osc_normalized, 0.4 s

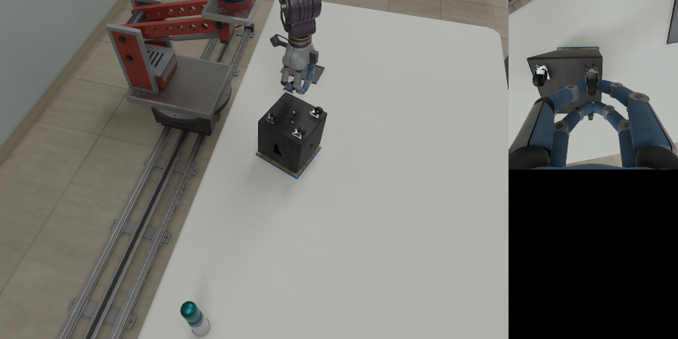R 686 -602 238, 8 -3 -100, 34 94 0, 14, tips 19 -16 146, 18 14 146, -18 5 146, -18 -6 146. Base. Camera 774 -1385 1001, -15 52 -84, 96 27 0

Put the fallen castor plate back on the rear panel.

[0.000, -0.035, -0.048, -0.006, 0.000, -0.014, 1.00, 0.000, 0.000, 0.000, 0.000, 0.000, 0.000, 0.000, 0.000, 0.000, 0.000, 0.000, 0.000, 0.000, 0.000, 0.000]
